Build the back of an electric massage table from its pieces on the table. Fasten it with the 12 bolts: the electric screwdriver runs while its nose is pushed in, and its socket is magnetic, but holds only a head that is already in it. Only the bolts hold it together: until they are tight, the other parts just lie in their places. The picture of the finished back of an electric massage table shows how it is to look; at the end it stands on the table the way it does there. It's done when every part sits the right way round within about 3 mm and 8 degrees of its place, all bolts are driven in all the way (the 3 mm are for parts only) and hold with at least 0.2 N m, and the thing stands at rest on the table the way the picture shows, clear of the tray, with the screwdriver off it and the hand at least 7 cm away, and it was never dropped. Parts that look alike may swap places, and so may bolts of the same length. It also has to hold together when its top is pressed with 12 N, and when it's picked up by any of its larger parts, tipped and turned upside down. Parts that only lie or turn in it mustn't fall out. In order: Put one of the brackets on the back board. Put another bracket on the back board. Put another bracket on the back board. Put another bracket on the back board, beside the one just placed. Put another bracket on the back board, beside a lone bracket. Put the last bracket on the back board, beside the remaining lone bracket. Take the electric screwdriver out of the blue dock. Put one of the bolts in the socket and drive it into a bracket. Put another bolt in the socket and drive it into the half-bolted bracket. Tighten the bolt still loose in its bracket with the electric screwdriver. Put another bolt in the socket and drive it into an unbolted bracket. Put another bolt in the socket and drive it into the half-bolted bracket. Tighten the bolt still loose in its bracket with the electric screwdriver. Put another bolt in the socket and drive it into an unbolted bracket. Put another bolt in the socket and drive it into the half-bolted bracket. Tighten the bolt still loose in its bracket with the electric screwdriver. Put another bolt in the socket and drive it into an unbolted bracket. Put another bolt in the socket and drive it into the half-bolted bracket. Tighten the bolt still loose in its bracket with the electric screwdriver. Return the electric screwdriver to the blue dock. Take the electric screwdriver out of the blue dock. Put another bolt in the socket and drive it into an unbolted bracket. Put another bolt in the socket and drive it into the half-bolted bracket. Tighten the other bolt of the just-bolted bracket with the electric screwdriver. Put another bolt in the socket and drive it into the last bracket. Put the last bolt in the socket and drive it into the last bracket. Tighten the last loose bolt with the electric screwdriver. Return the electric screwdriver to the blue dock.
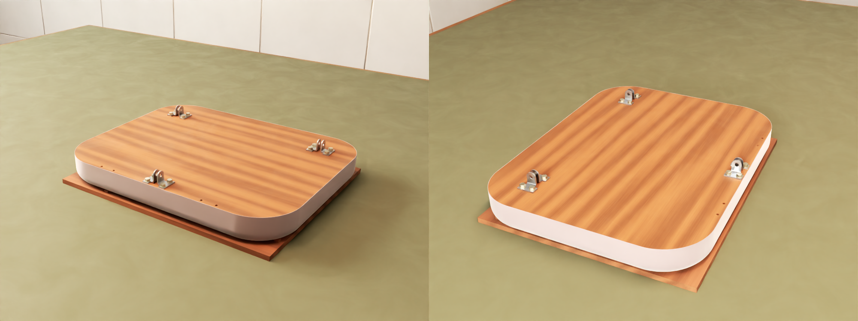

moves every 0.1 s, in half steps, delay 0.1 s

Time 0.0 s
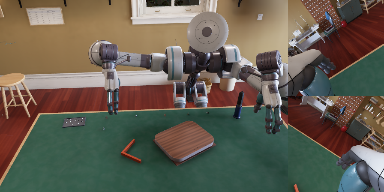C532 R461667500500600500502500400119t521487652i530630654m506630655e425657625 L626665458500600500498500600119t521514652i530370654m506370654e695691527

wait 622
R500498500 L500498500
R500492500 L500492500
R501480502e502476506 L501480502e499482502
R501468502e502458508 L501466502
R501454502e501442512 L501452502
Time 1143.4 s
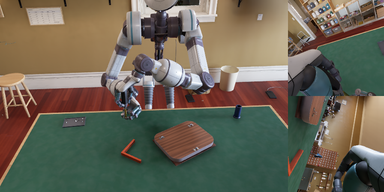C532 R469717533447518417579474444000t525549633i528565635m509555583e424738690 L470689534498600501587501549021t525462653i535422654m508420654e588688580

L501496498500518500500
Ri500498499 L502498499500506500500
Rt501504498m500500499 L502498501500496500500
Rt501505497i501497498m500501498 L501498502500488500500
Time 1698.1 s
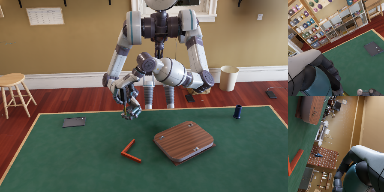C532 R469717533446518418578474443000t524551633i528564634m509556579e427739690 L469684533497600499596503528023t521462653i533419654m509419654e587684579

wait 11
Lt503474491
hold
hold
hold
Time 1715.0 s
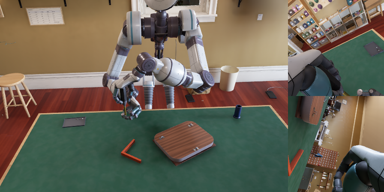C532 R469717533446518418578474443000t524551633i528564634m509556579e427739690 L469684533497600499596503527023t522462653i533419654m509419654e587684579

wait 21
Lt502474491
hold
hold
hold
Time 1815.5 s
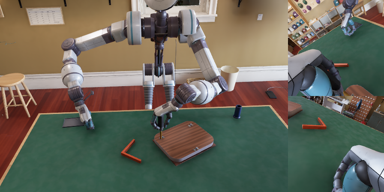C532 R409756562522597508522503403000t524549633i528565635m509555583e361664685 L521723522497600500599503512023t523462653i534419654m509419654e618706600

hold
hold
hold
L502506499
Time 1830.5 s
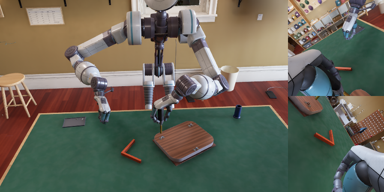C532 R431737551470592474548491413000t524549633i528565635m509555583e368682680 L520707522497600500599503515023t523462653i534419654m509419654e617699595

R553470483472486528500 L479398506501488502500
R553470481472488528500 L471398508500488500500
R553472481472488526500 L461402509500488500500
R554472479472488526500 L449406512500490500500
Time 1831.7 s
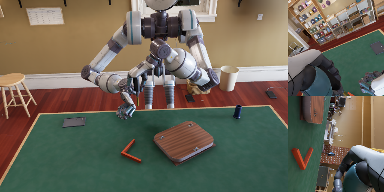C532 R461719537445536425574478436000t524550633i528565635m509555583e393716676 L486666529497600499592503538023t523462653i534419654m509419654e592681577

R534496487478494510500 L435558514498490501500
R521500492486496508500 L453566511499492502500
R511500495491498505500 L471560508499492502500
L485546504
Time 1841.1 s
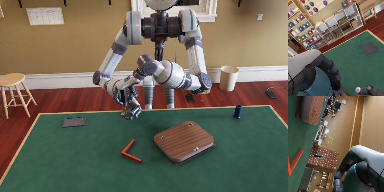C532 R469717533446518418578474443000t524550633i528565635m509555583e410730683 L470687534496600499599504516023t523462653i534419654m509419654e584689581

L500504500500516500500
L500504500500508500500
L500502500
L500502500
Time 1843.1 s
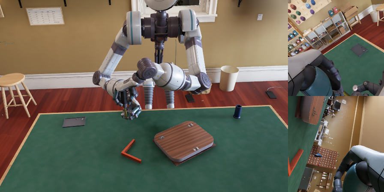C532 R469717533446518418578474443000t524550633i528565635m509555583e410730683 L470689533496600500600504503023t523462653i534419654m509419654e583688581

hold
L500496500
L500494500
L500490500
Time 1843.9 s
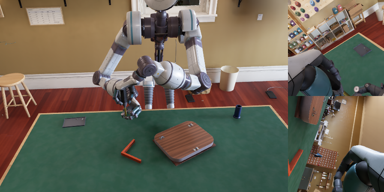C532 R469717533446518418578474443000t524550633i528564634m509555583e410730683 L470686533496600500600504507023t523462653i534419654m509419654e583688580

Rt501504498i501497499m500500498 L498486499
Rm500500497 L498490501
Ri500497499
L500496500
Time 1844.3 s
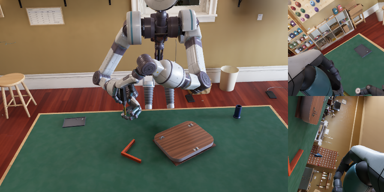C532 R469717533446518418578474443000t524550633i529563634m509555580e410730683 L469684533496600500600504507023t523462653i534419654m509419654e582686579

Ri500498499
Rm500500501
Le486514508
hold
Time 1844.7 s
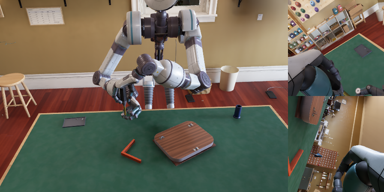C532 R469717533446518418578474443000t524550633i528563635m509555580e410730683 L469684533496600500600504507023t523462653i534419654m509419654e582686579

Rm500500501
hold
hold
hold
hold
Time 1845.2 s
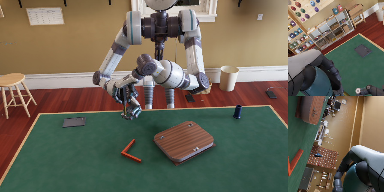C532 R469717533446518418578474443000t524550633i528563635m509555581e410730683 L469684533496600500600504507023t523462653i534419654m509419654e580688580

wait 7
Lt502474491
hold
hold
hold
hold
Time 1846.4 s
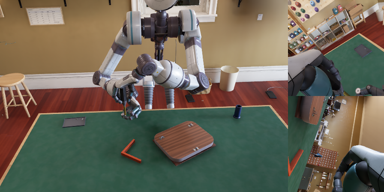C532 R469717533446518418578474443000t524550633i528563635m509555581e410730683 L469684533496600500600504507023t523462653i534419654m509419654e580688580

hold
hold
hold
hold
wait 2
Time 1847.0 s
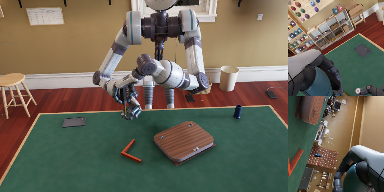C532 R469717533446518418578474443000t524550633i528563635m509555581e410730683 L469684533496600500600504507023t523462653i534419654m509419654e580688580

hold
hold
hold
hold
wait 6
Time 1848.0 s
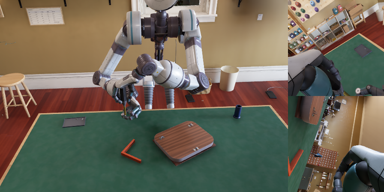C532 R469717533446518418578474443000t524550633i528563635m509555581e410730683 L469684533496600500600504507023t523462653i534419654m509419654e580688580

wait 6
Lt501474491
hold
hold
hold
hold
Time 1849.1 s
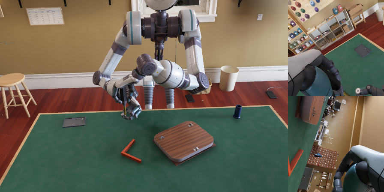C532 R469717533446518418578474443000t524550633i528563635m509555581e410730683 L469684533496600500600504507023t523462653i534419654m509419654e580688580

hold
hold
hold
hold
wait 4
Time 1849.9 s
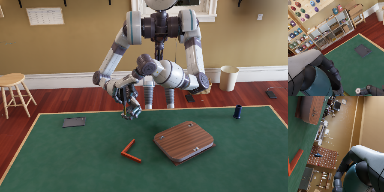C532 R469717533446518418578474443000t524550633i528563635m509555581e410730683 L469684533496600500600504507023t523462653i534419654m509419654e580688580

hold
hold
hold
hold
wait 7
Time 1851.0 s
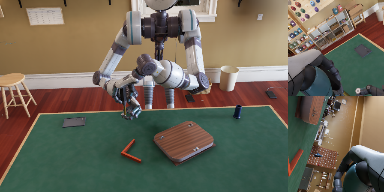C532 R469717533446518418578474443000t524550633i528563635m509555581e410730683 L469684533496600500600504507023t523462653i534419654m509419654e580688580

hold
hold
hold
hold
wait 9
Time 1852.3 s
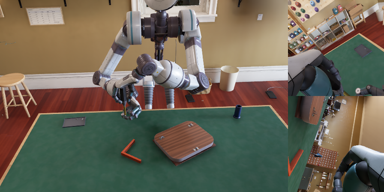C532 R469717533446518418578474443000t524550633i528563635m509555581e410730683 L469684533496600500600504507023t523462653i534419654m509419654e580688580

hold
hold
hold
hold
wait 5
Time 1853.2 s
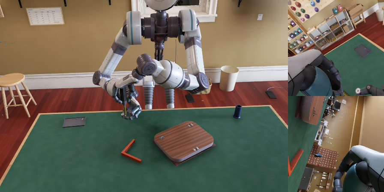C532 R469717533446518418578474443000t524550633i528563635m509555581e410730683 L469684533496600500600504507023t523462653i534419654m509419654e580688580

hold
hold
hold
hold
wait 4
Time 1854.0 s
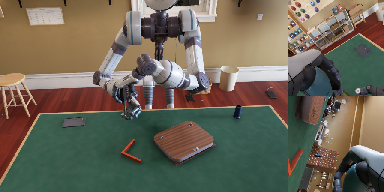C532 R469717533446518418578474443000t524550633i528563635m509555581e410730683 L469684533496600500600504507023t523462653i534419654m509419654e580688580

hold
hold
hold
hold
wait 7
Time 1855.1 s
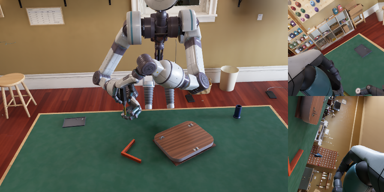C532 R469717533446518418578474443000t524550633i528563635m509555581e410730683 L469684533496600500600504507023t523462653i534419654m509419654e580688580

hold
hold
hold
hold
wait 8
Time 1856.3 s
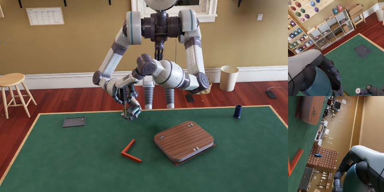C532 R469717533446518418578474443000t524550633i528563635m509555581e410730683 L469684533496600500600504507023t523462653i534419654m509419654e580688580

hold
hold
hold
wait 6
Lt502474491
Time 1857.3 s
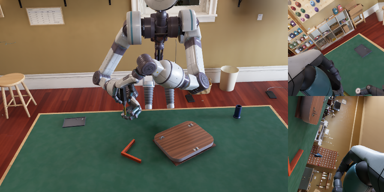C532 R469717533446518418578474443000t524550633i528563635m509555581e410730683 L469684533496600500600504507023t523462653i534419654m509419654e580688580

hold
hold
hold
hold
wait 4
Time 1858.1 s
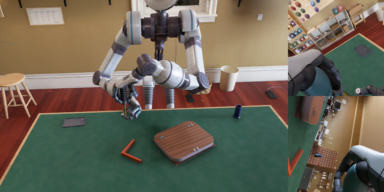C532 R469717533446518418578474443000t524550633i528563635m509555581e410730683 L469684533496600500600504507023t523462653i534419654m509419654e580688580

hold
hold
hold
hold
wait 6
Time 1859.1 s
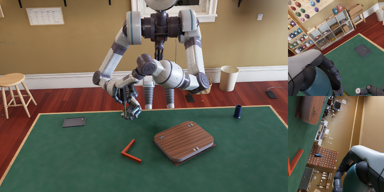C532 R469717533446518418578474443000t524550633i528563635m509555581e410730683 L469684533496600500600504507023t523462653i534419654m509419654e580688580

hold
hold
hold
Lt501474491
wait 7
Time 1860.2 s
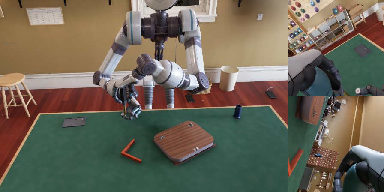C532 R469717533446518418578474443000t524550633i528563635m509555581e410730683 L469684533496600500600504507023t523462653i534419654m509419654e580688580

hold
hold
hold
hold
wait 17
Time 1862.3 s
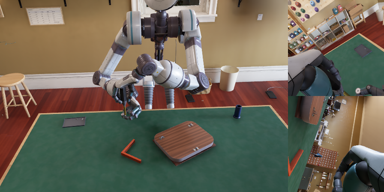C532 R469717533446518418578474443000t524550633i528563635m509555581e410730683 L469684533496600500600504507023t523462653i534419654m509419654e580688580

hold
hold
hold
hold
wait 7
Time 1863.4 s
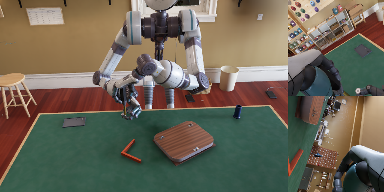C532 R469717533446518418578474443000t524550633i528563635m509555581e410730683 L469684533496600500600504507023t523462653i534419654m509419654e580688580

hold
hold
hold
hold
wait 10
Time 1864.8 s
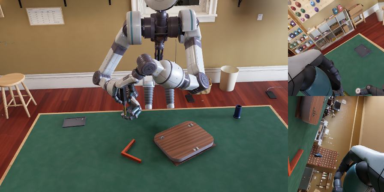C532 R469717533446518418578474443000t524550633i528563635m509555581e410730683 L469684533496600500600504507023t523462653i534419654m509419654e580688580

hold
hold
hold
hold
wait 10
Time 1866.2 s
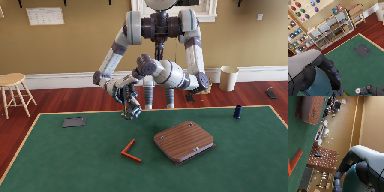C532 R469717533446518418578474443000t524550633i528563635m509555581e410730683 L469684533496600500600504507023t523462653i534419654m509419654e580688580

hold
hold
hold
hold
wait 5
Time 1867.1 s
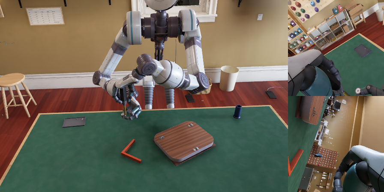C532 R469717533446518418578474443000t524550633i528563635m509555581e410730683 L469684533496600500600504507023t523462653i534419654m509419654e580688580

hold
hold
hold
hold
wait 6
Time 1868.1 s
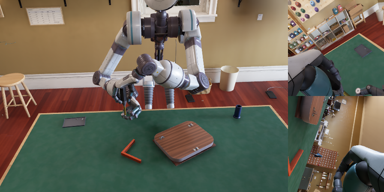C532 R469717533446518418578474443000t524550633i528563635m509555581e410730683 L469684533496600500600504507023t523462653i534419654m509419654e580688580

hold
hold
hold
hold
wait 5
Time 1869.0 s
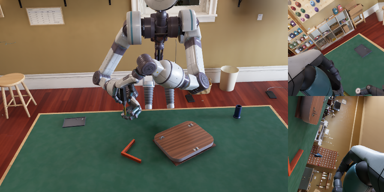C532 R469717533446518418578474443000t524550633i528563635m509555581e410730683 L469684533496600500600504507023t523462653i534419654m509419654e580688580

hold
hold
hold
hold
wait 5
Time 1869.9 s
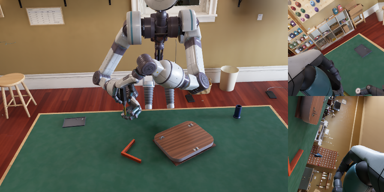C532 R469717533446518418578474443000t524550633i528563635m509555581e410730683 L469684533496600500600504507023t523462653i534419654m509419654e580688580

hold
hold
hold
hold
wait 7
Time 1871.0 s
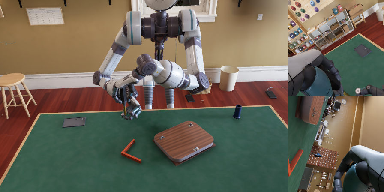C532 R469717533446518418578474443000t524550633i528563635m509555581e410730683 L469684533496600500600504507023t523462653i534419654m509419654e580688580

hold
hold
hold
hold
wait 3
